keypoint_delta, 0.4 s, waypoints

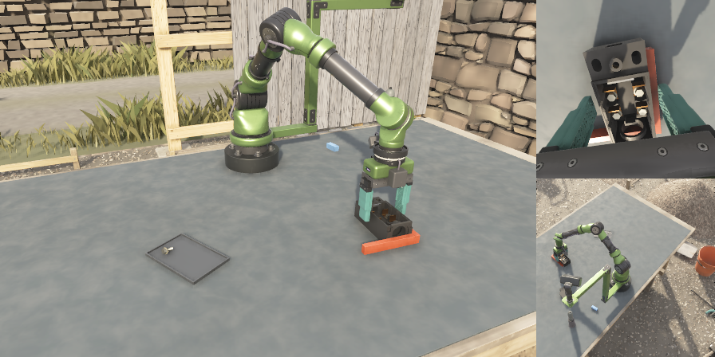R 250 449 779, 0 100 0, 95 0 31, 80. Camera 493, 0 43 90, 100 1 0

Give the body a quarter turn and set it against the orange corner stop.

R500504500538500512462500488
